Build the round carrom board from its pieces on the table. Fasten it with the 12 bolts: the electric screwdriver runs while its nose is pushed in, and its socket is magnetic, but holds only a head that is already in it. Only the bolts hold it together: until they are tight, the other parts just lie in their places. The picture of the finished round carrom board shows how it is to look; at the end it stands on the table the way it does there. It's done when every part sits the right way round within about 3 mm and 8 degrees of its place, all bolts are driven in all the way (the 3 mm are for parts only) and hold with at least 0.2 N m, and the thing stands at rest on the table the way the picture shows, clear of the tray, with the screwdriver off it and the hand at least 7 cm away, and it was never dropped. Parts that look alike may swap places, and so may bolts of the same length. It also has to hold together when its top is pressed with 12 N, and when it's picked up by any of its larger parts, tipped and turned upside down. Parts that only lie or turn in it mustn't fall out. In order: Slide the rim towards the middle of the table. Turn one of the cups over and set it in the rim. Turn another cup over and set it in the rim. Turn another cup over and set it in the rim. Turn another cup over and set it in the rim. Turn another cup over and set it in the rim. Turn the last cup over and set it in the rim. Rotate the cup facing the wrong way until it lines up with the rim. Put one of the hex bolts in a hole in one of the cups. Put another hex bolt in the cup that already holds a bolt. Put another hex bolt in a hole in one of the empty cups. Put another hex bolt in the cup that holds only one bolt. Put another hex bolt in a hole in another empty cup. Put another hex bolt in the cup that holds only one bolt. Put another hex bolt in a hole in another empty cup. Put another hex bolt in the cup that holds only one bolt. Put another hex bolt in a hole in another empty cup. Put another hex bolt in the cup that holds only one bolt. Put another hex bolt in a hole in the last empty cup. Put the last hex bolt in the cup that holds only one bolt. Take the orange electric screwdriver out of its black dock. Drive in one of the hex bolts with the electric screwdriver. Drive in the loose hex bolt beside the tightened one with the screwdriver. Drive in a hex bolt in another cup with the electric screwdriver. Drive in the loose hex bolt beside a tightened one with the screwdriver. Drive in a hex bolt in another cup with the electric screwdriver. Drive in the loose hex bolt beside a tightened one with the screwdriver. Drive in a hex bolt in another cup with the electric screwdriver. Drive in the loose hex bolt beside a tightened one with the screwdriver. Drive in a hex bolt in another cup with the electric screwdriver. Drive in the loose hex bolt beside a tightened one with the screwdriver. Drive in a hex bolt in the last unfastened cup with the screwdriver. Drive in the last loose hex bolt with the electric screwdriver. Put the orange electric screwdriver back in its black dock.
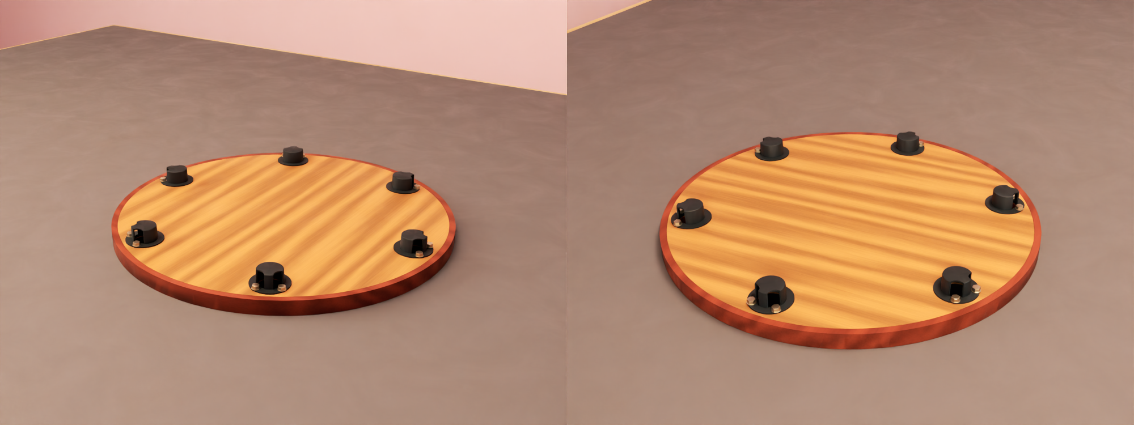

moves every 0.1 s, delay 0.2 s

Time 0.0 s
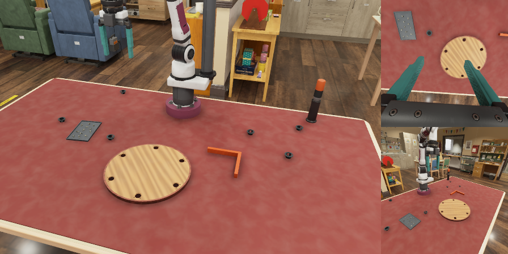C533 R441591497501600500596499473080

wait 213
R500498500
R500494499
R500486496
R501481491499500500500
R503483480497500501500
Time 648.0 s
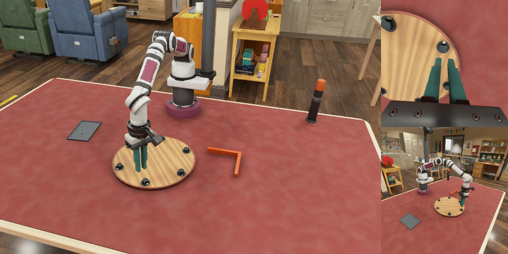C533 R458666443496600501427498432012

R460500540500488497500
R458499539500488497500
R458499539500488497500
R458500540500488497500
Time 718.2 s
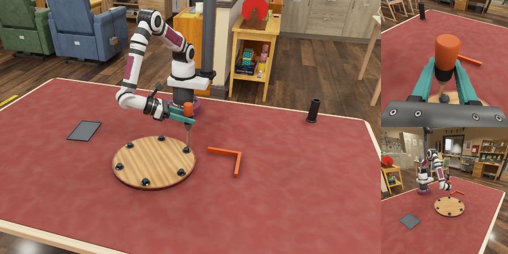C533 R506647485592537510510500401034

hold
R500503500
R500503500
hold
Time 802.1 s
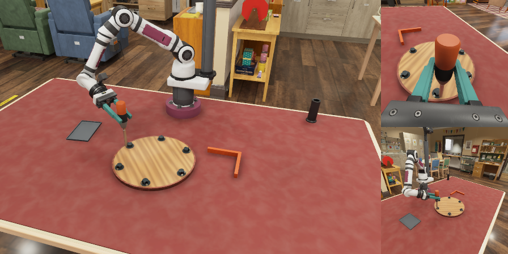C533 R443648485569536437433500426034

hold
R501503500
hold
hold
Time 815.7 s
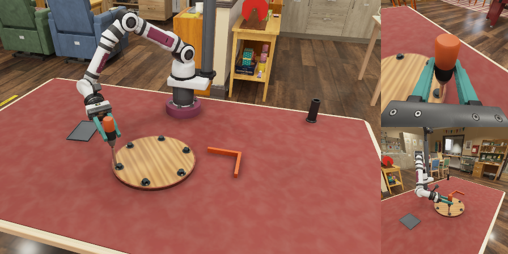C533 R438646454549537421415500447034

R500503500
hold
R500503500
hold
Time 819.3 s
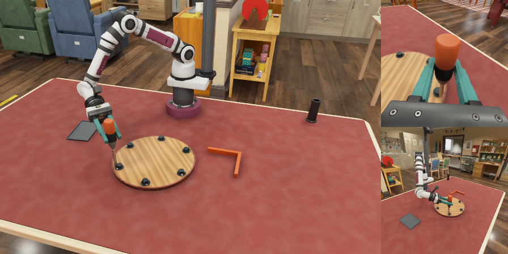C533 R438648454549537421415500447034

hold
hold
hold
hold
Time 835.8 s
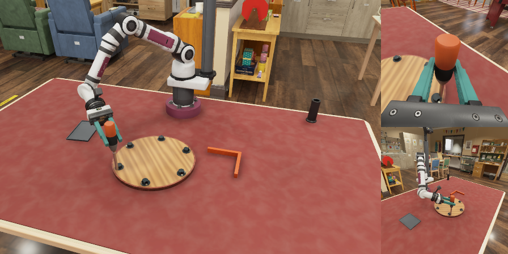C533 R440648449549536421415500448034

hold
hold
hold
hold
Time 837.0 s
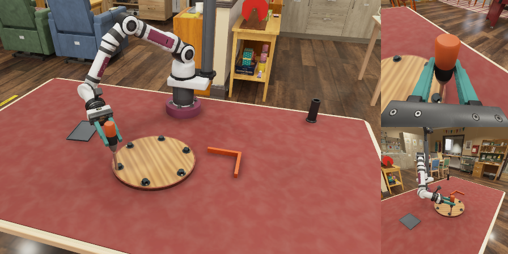C533 R440648449549536421415500448034

R500502500
R500501499501500501500
R500501498502500501500
R499501497502500501500
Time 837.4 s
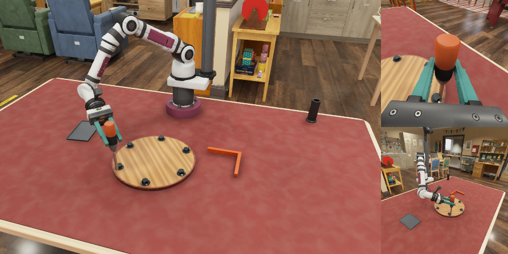C533 R440648449549536421415501448034

R498502495503500500500
R496503492505500499500
R495503490507500498500
R495504488507501498500
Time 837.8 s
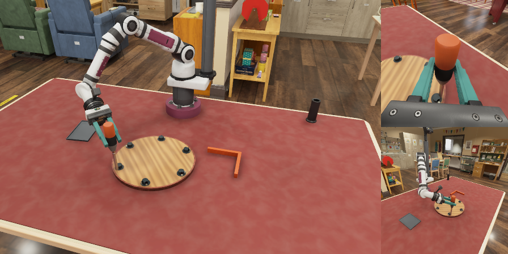C533 R439648447551540424415506447034

R495504488507501498500
R495504488507501498500
R495505488507501498500
R495505488507501498500
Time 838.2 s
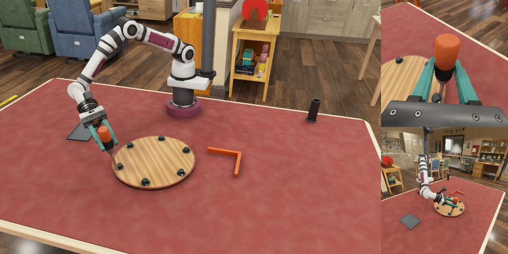C533 R437649443553547430416518448034

R496506488507501498500
R496506489506501499500
R496505491505500499500
R497505493503500499500
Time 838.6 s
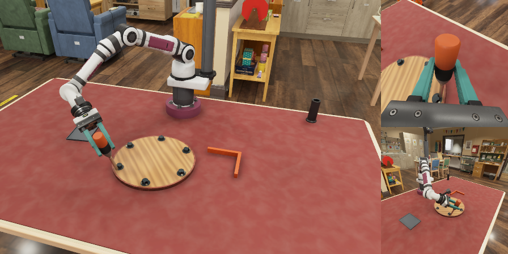C533 R436650439556554437417529452034

R498503495502501500500
hold
R499499498
R499498498
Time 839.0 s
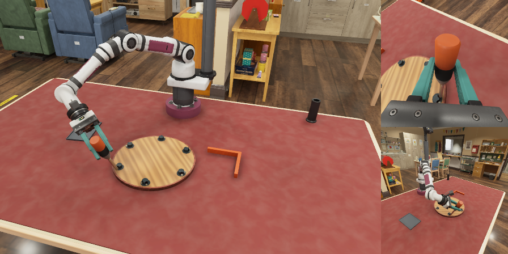C533 R435651437556556440418534454034

R499495498
R499494499
R500493499499500500500
R500492500
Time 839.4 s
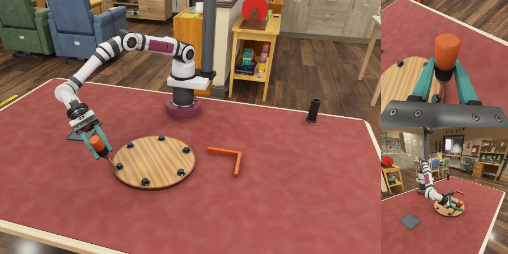C533 R434650437556556439417532454034

R505487499497499501500
R511481497495498501500
R522481494492496502500
R533485491488495503500
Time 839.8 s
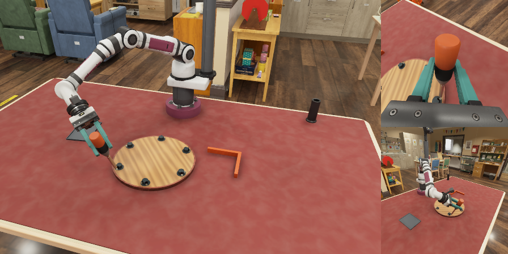C533 R437645436556554437417529452034

R540490489485494504500
R542493489484494505500
R540497490485494505500
R535500492487495504500
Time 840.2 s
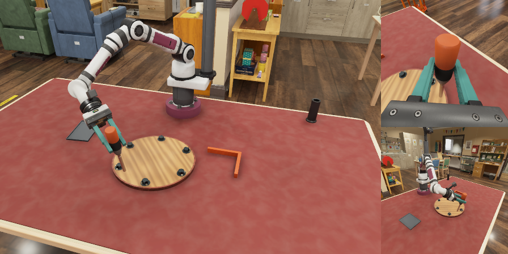C533 R451640431557545431420513442034

R524506495491496502500
R513511498495498501500
R505510499498499501500
hold
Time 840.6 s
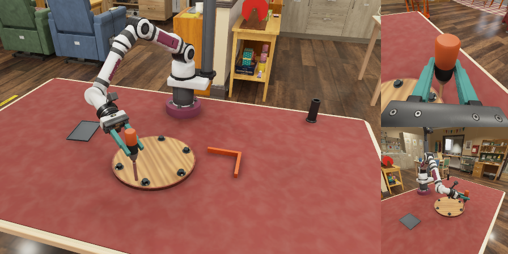C533 R462643428559537429423501436034

R500500500
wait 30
R500499500
R500497501
R504494501499498500500
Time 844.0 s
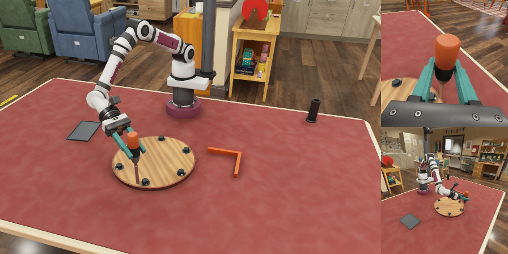C533 R462644428559538429423500436034

R513493500500493500500
R520495499500490500500
R518503499500491500500
R513508500500493500500
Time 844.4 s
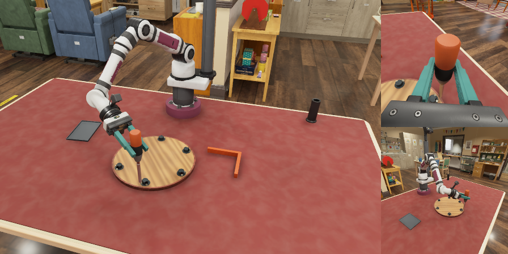C533 R467642428564538434428500430034

hold
R502501500
hold
hold
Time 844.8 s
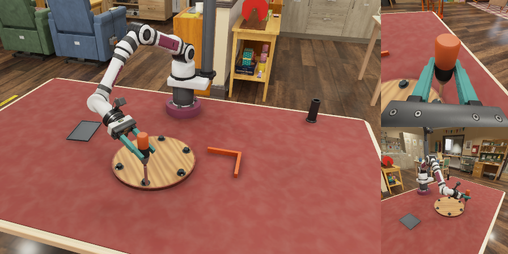C533 R470644428568538438433500426034

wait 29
R500500500
R500501502
R501501504
R501501506
R501502505
R500503503
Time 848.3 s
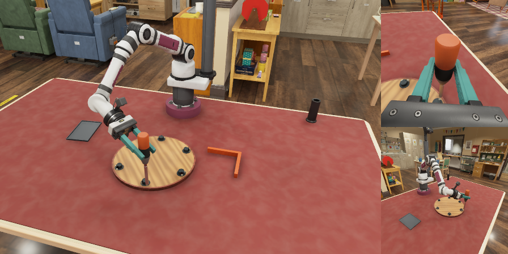C533 R471644429568538437433500426034

R499503502
R499502501
R500502500
R500502499
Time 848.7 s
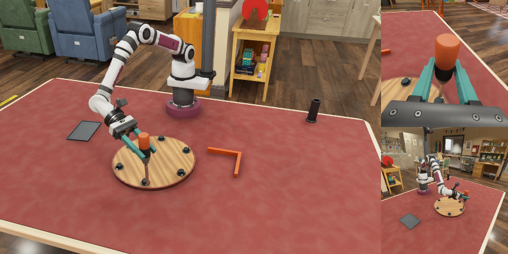C533 R471646430568538438433500426034

R500502500
hold
hold
R501501501
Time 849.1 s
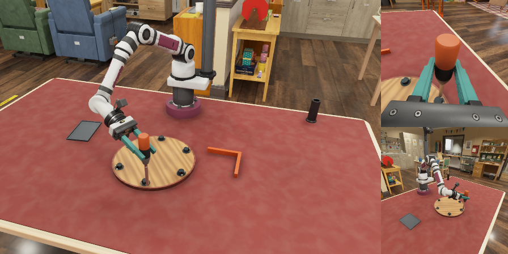C533 R471646430568538438433500426034

R502501501
hold
R502501501
R502501502
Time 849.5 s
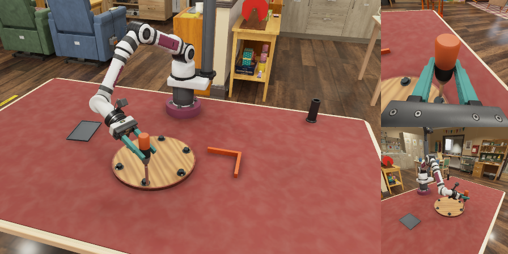C533 R471646430568538437433499426034

hold
R502501501
hold
hold
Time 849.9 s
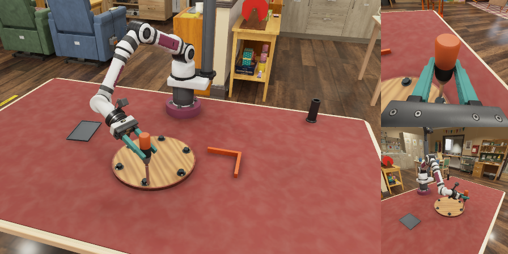C533 R471646431568538437433499426034

hold
R500499500
R500497500
R501495498
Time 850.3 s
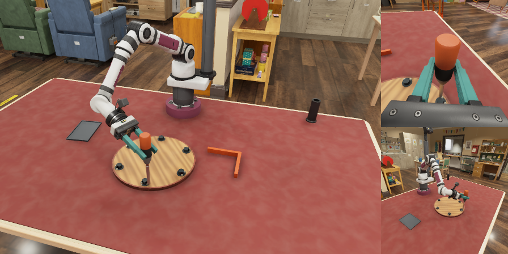C533 R472646431568538438433500426034

R502494496
R503495495
R503496496
hold
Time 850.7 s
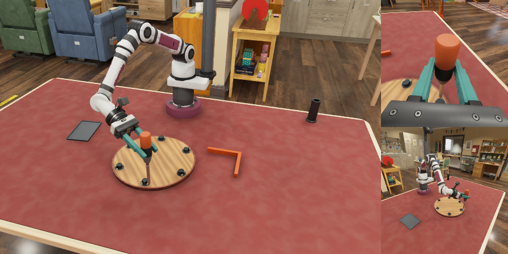C533 R472644430568538438433500426034

hold
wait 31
R499500500
R497500501
R495501502
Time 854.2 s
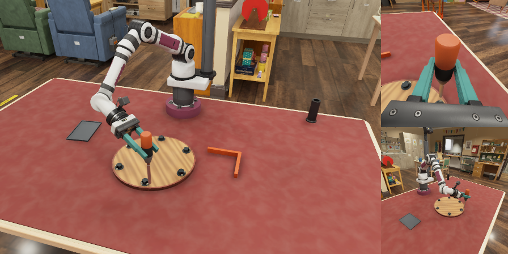C533 R473644429568538438433500426034

R495501503
R496502503
R498502502
R499502500
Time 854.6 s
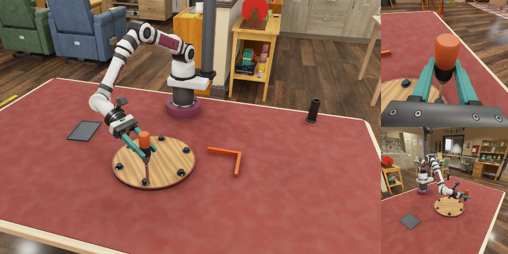C533 R471644430568538438433500426034

R500501500
R500501501
R499501501
hold
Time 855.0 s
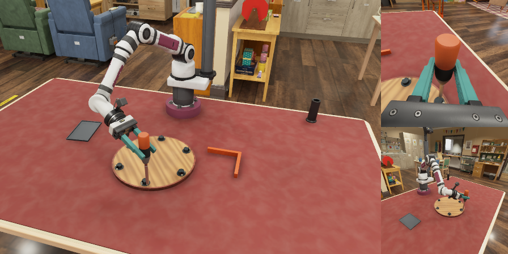C533 R471645430568538438433500426034

R500501500
hold
R499500500
R499500500
